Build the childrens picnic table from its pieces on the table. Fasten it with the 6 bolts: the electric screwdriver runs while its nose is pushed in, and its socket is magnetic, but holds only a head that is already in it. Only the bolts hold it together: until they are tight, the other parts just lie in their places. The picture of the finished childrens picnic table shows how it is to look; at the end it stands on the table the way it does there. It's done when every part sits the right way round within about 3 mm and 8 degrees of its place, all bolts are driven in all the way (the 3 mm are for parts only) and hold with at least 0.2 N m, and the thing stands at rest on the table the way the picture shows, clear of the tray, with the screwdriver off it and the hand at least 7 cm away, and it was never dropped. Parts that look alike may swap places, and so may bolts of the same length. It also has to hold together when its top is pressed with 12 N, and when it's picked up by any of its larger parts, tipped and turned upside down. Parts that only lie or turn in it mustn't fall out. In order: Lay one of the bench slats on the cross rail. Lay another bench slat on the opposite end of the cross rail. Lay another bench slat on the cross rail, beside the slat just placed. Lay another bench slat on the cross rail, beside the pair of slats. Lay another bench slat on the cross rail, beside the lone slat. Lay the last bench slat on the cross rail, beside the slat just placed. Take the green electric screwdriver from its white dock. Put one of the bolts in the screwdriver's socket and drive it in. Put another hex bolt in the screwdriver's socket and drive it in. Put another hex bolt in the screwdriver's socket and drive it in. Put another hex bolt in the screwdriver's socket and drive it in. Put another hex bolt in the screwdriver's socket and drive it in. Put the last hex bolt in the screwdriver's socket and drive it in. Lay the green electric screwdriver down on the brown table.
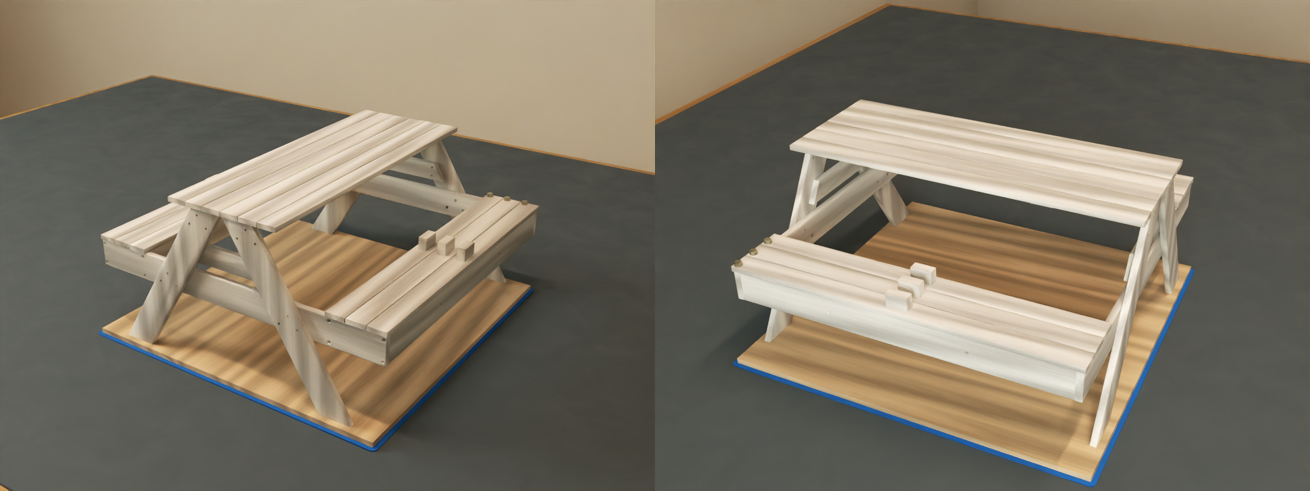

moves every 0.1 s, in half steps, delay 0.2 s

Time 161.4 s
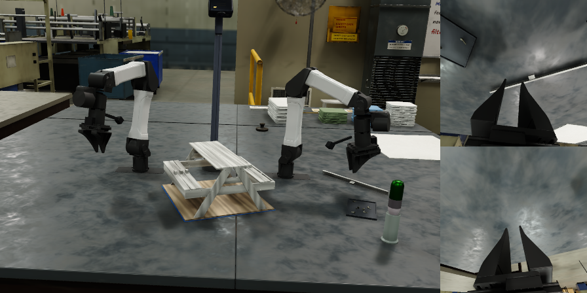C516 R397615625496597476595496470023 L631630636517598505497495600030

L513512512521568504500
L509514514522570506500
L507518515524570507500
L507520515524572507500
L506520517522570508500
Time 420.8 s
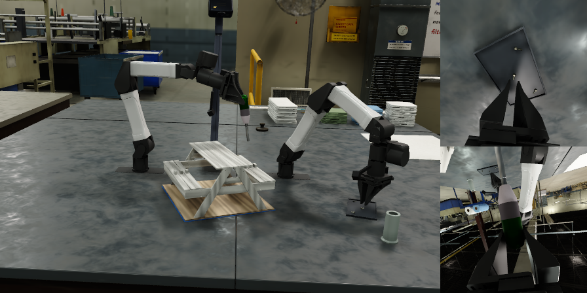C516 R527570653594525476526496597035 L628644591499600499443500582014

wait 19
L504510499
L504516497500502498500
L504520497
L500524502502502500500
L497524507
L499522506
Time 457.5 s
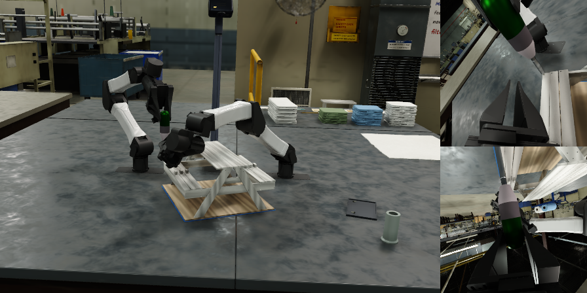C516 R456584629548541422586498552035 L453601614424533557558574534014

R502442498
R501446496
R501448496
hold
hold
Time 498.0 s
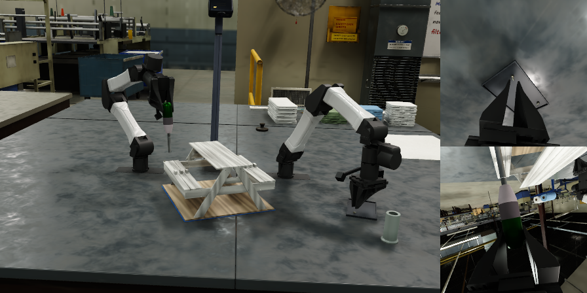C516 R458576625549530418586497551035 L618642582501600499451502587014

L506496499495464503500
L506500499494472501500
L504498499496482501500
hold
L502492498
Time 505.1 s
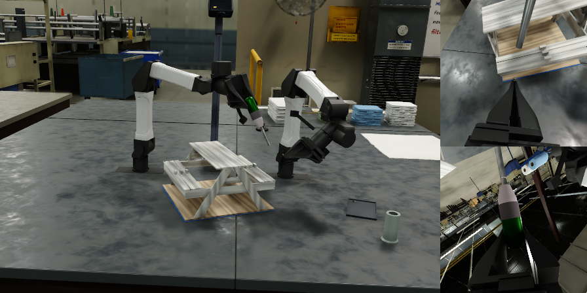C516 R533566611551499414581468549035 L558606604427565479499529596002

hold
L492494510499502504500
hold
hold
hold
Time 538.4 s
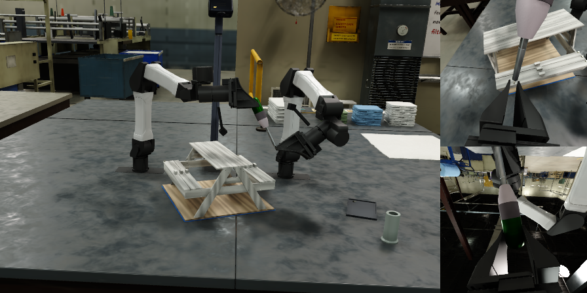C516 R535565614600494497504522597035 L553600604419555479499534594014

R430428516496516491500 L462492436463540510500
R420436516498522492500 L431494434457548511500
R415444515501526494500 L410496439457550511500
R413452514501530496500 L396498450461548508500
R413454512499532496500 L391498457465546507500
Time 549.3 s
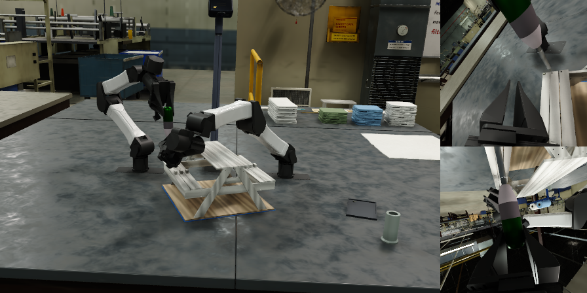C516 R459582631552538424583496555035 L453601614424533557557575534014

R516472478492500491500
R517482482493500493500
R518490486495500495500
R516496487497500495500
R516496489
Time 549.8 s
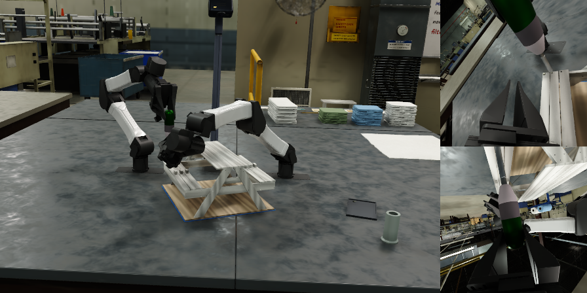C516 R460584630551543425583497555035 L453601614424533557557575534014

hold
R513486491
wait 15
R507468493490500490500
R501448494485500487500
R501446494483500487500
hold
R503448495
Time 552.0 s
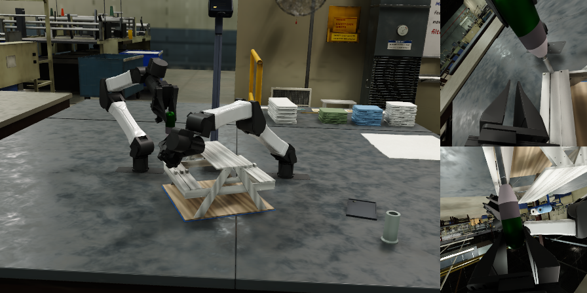C516 R460585630551543425583497555035 L453601614424533557557575534014

R501448496483500489500
R501448494
hold
hold
hold
hold
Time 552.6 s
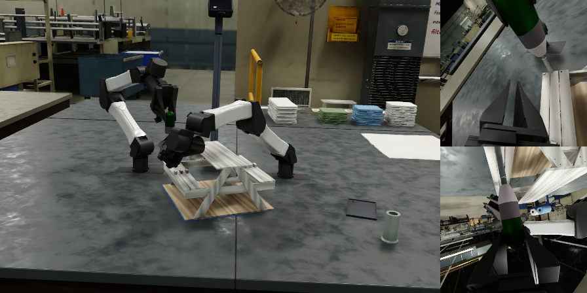C516 R460585630551543426583497556035 L453601614424533557557575534014

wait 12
R505454493485502489500
R512468487490500492500
R517482484493500493500
R518484486493500493500
R516486487493500495500
hold
hold
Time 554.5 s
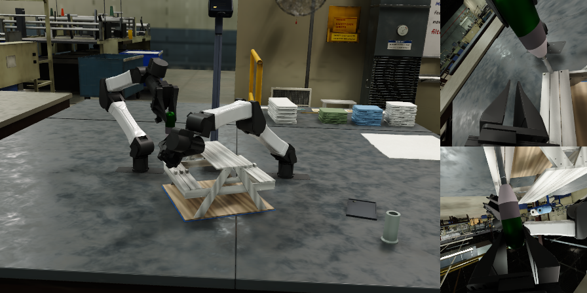C516 R461586629551544426583498556035 L453601614424533557557575534014

hold
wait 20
R512480487494500493500
R510474490494500491500
R511468494495502487500
hold
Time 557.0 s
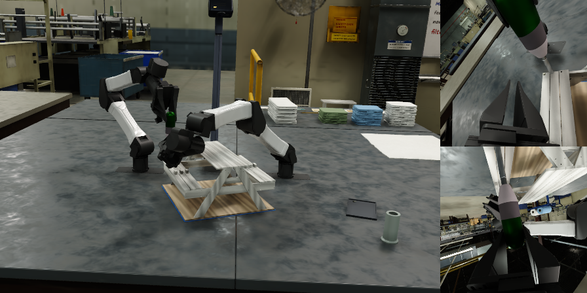C516 R461586629551544426583498556035 L453601614424533557557575534014

R513468495497500484500
hold
R513468495493500487500
R511468494492498491500
R508468490491500494500
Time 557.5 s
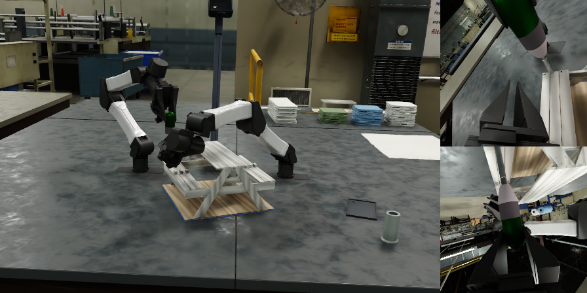C516 R461586629550544426584497555035 L453601614424533557557575534014

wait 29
R507480494495500495500
R504494497500500498500
R500512502505500505500
R496532509512500510500
R491548514517500515500
R486562519524500519500
R480574522529500523500
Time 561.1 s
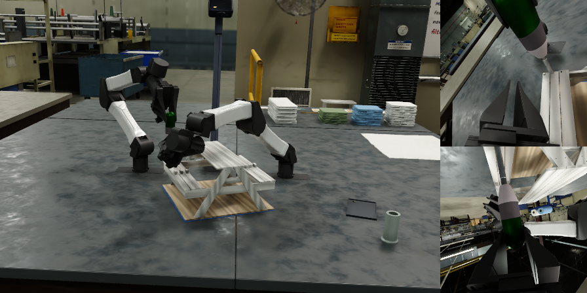C516 R461586629550545426583499555035 L453601614424533557557575534014

R477580527532500526500
R477582529
hold
hold
R476582532
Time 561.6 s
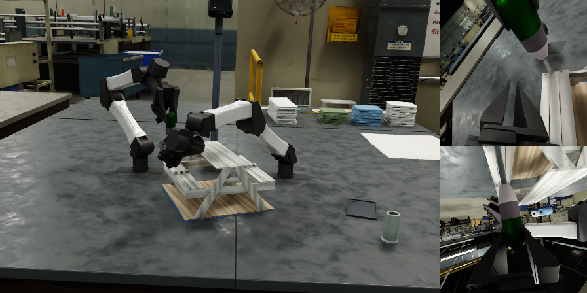C516 R461587629549546426584499555035 L453601614424533557557575534014

R478582531
hold
hold
R477582529532500526500
hold
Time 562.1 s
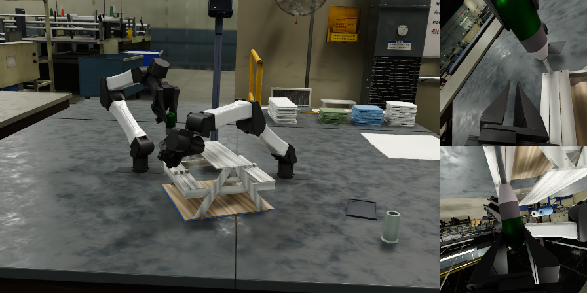C516 R461587629549546426584499555035 L453601614424533557557575534014

hold
hold
R478580531
hold
hold
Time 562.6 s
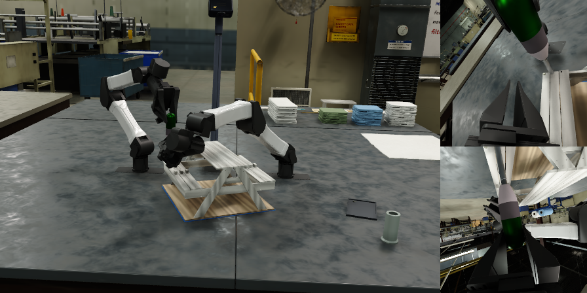C516 R461587628549547426584499555035 L453601614424533557557575534014

hold
hold
hold
hold
hold
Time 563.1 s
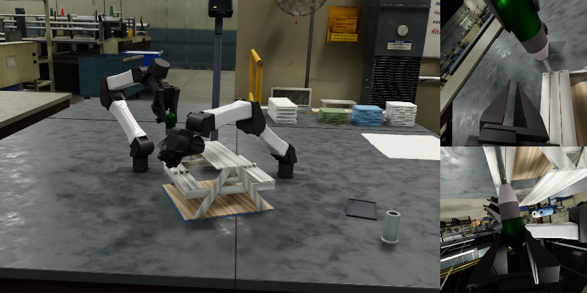C516 R461587628549547426584499555035 L453601614424532557557575534014

R477582529
hold
hold
hold
hold
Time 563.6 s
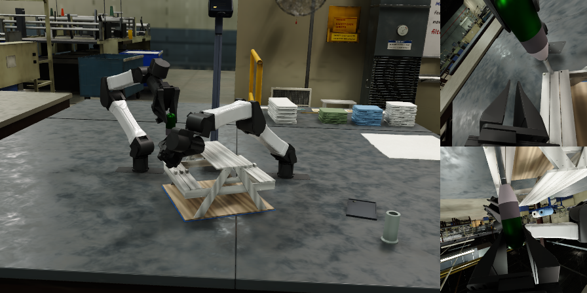C516 R461587628548547426584499555035 L453601614424532557557575534014

R479582529532498526500
hold
R483570526527498521500
R486558523522498518500
R486556521522498516500
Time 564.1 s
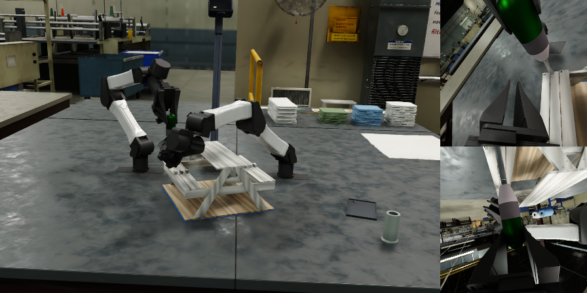C516 R461588628548548427584499554035 L453601614424532557557575534014

R486556521
hold
hold
hold
R484560524522498518500
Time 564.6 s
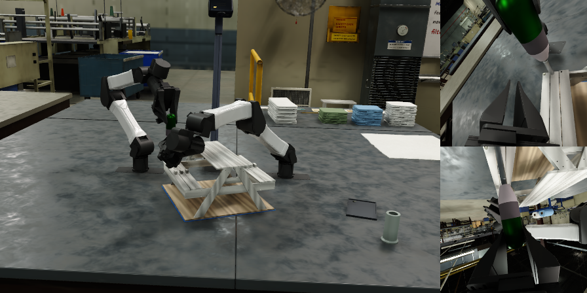C516 R461588628548548427584499554035 L453601614424532557557575534014

R481570526527498521500
R478578531530498525500
R478578531
hold
hold
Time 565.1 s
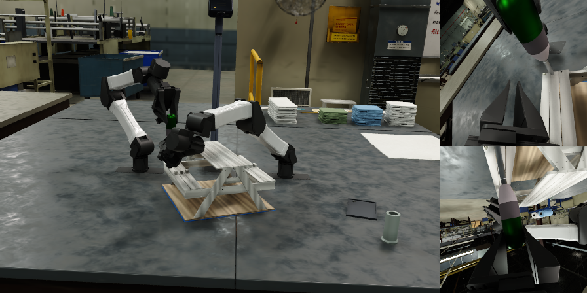C516 R461588628548548427583500555035 L453601614424532557557575534014

hold
hold
R479574529529500523500
R482564524524500519500
R484556520522500516500
R486556519
R486556521
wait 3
R489544517517500513500
R494526509510500508500
R496506503505500503500
R499488496497500496500
R503470493490500492500
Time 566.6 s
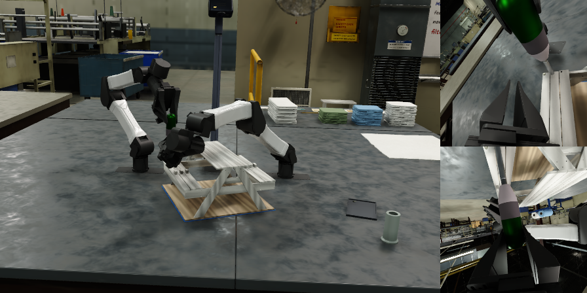C516 R461587628549547427584499555035 L453601614424532557557575534014

R506452491483502487500
R511434485478502482500
R511412483470502475500
R512392479465502468500
R514372477458504464500
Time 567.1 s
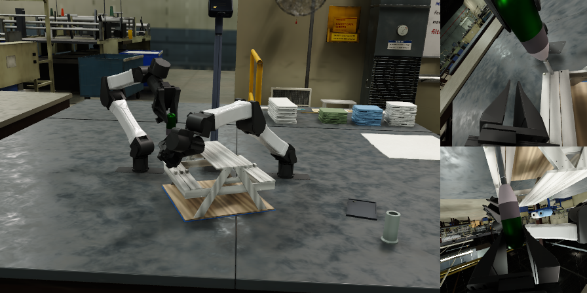C516 R462586629550546427583498555035 L453601614424532557557575534014

R516366476456502464500
R510382480463502469500
R505414485473502477500
R502440491481502486500
R501450494
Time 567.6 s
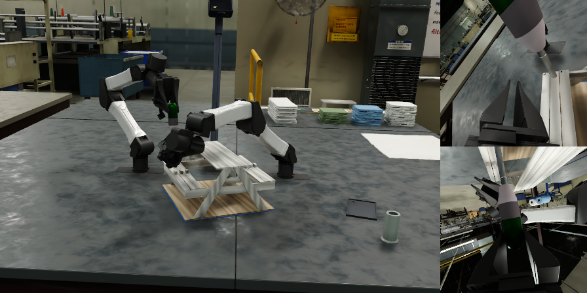C516 R463576626554531422583495555035 L453601614424532557557575534014

R500448492483502487500
hold
R505450493
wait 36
L503500493502500500500
L512490479498496498500
L525480464493492497500
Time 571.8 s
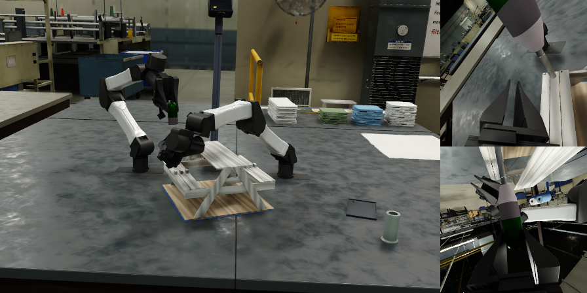C516 R463576627553531421584495555035 L453601613424533556557574534014

L545474442487484495500
L562474426484478491500
L577478419485474487500
L590472420485472485500
L596470423482470483500
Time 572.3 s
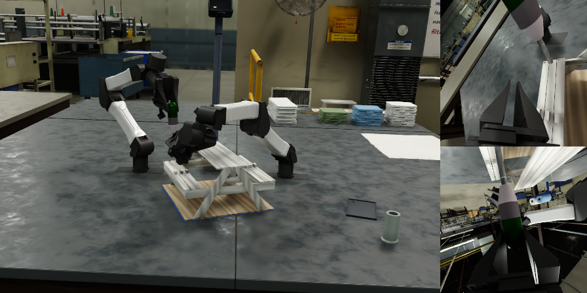C516 R463576627553531421584495555035 L464597600420541543557573536014

L599472433484470483500
L602480440490472482500
L605494446496470478500
L606506450498470478500
L609510455501470477500
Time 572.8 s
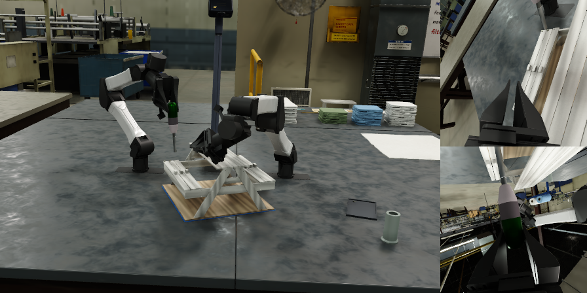C516 R463576627553531421584495555035 L489596581420558518558566547014

L612510461504468479500
L614512470506468478500
L614514479508468478500
L614516481508468480500
L614520487510466480500
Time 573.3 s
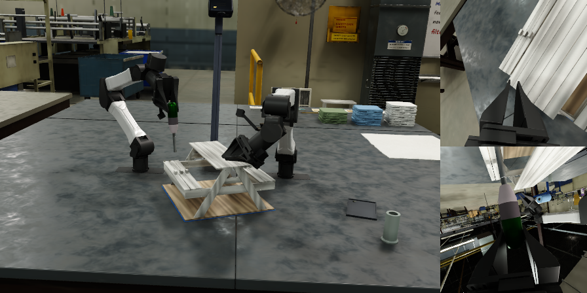C516 R463576627553531421584495555035 L513601572428569503555555563014

L611524496510466482500
L611528504512466481500
L613532514514466481500
L613536522517466482500
L610538528517464482500
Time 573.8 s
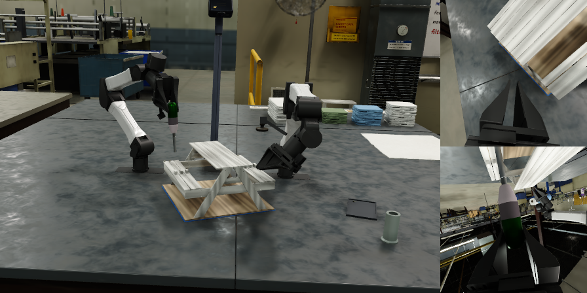C516 R463576627553531421584495555035 L540609571440580494543538582014

L607538533517464482500
L604538538517462482500
L600540539516462480500
L601540543516460480500
L603538542516458480500
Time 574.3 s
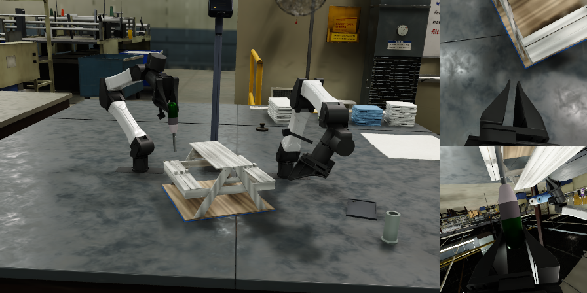C516 R463576627553531421584495555035 L568621579456589492517517597014

L605536542514458479500
L607536541514458477500
L605536544512458477500
L607536543512458477500
L607534545512458477500
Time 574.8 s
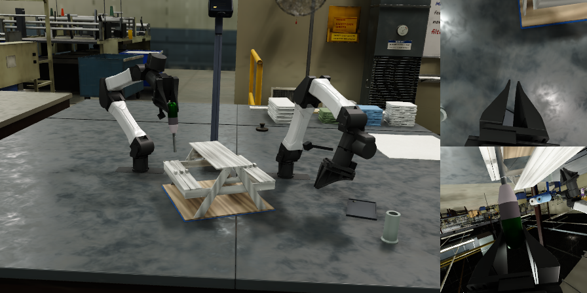C516 R463576627553531421584495555035 L590630588472596492488505599014

L605532546512456477500
L600532549510458478500
L591530547508462480500
L580528541509468482500
L568526535509472486500
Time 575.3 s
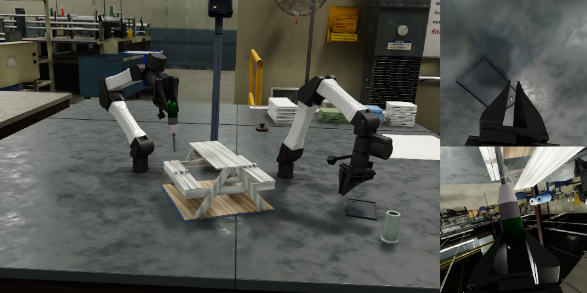C516 R463576627553531421584495555035 L615639599491599495456500590014

L555528531508478488500
L540532526507482493500
L522532520505488497500
L511524514
L506516509
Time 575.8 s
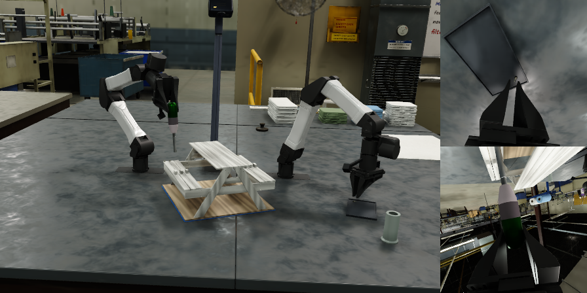C516 R463576627553531421584495555035 L626643605500600498443501582014

hold
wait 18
L503512505504498499497
L501512504504500499496
L496514501
L492516500502502500500
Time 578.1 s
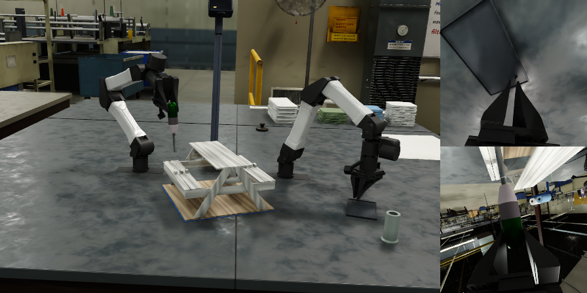C516 R463576627553531421584495555035 L626644605500600499443501582010

L487518498502506500500
L489520498
L492520500502504502500
L496520501502502502504
hold
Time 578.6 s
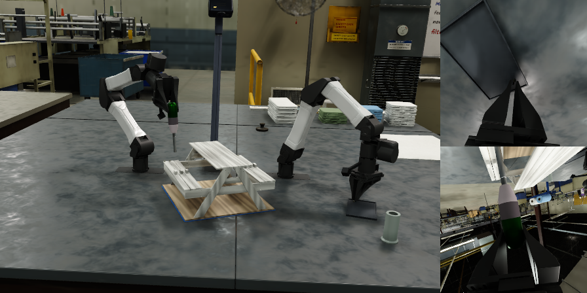C516 R463576627553531421584495555035 L625646604500600499444501583010

L498514502
L496516503502502502497
L496518501
L498518502502500502497
hold
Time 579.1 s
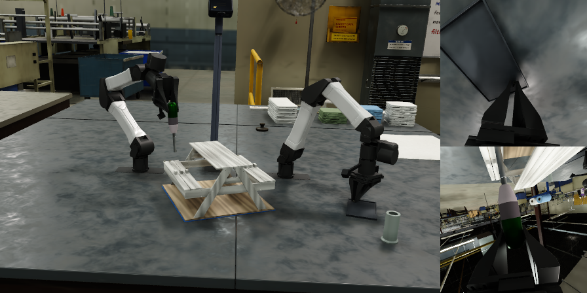C516 R463576627553531421584495555035 L625647604500600499445500583011

L496514503502502502497
hold
hold
L496514503502500502508
hold
hold
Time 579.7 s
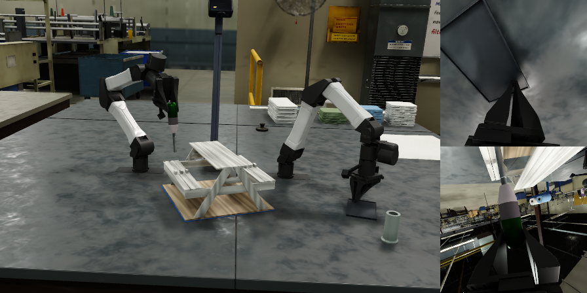C516 R463576627553531421584495555035 L625647604500600499445501583006

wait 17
L497506495
L497498486
L499498478500500500500
L505504474
L506506480498498498500
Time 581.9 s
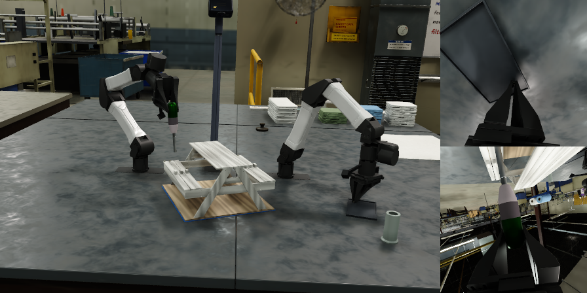C516 R463576627553531421584495555035 L624647603499600499445500583006

L507504486500498498515
L508504488498498498504
hold
hold
L504504491
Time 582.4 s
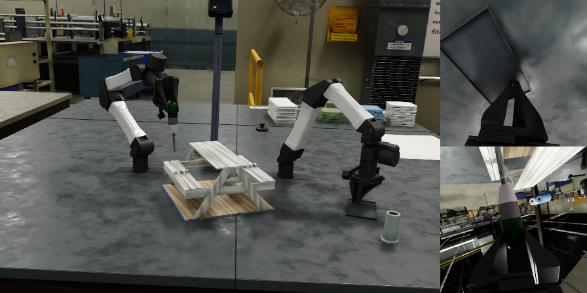C516 R463576627553531421584495555035 L625647601499600499445501583010

L505494493
L505484493
L503474493497500496500
L503468495
L503470495
hold
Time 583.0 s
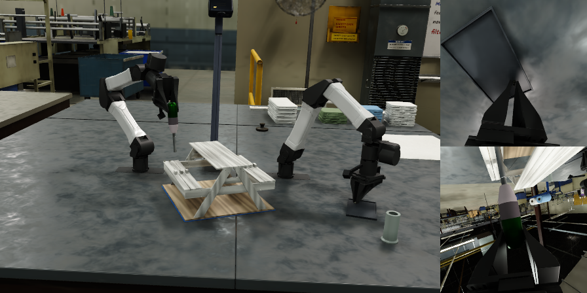C516 R463576627553531421584495555035 L625645601500600499445500583010

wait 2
L503482495
hold
L506480499497500496504
L513476503
L513478505
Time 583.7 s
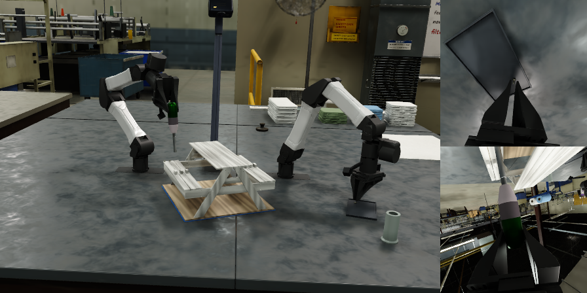C516 R463576627553531421584495555035 L625644602500600499444501583014

L514496509500500498500
L510508508
L506510507502502500500
hold
hold
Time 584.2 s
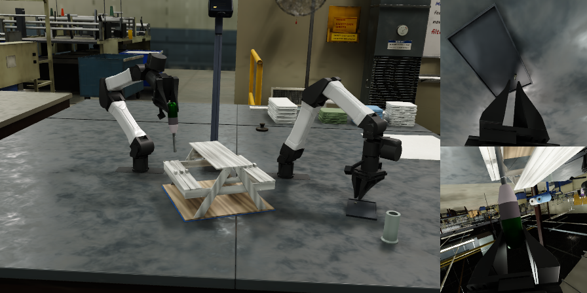C516 R463576627553531421584495555035 L627643602501600498444502583014

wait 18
L499512506502500502500
L499516506502498502500
L499520506502496502500
L501524506502494502500
L501524506
L501524504
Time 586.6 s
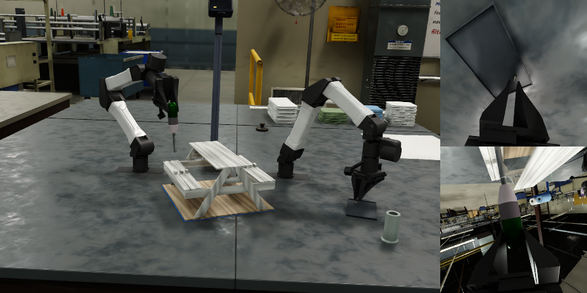C516 R463576627553531421584495555035 L627645603500600498444502583014

L500520502
hold
L500514502
L498516502502498502496
L499518504
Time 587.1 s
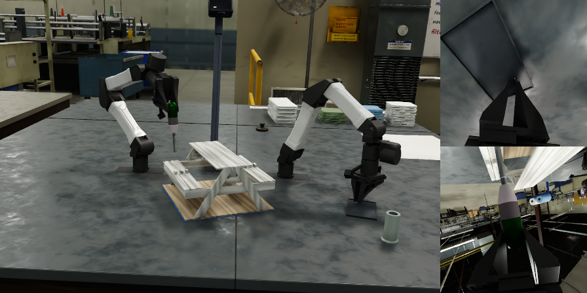C516 R463576627553531421584495555035 L627647602500600498443502582014

L499518504502498502497
L498516502502498502497
hold
L500516502502498502497
hold
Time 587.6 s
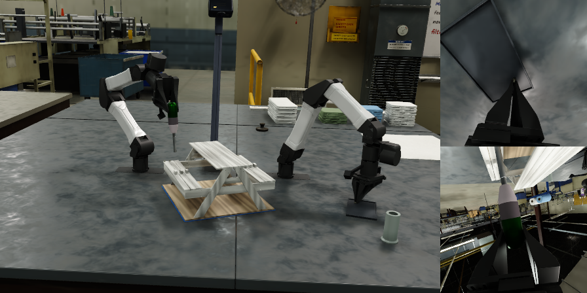C516 R463576627553531421584495555035 L626647603500600499443501582004

hold
hold
hold
L500516502502498502506
hold
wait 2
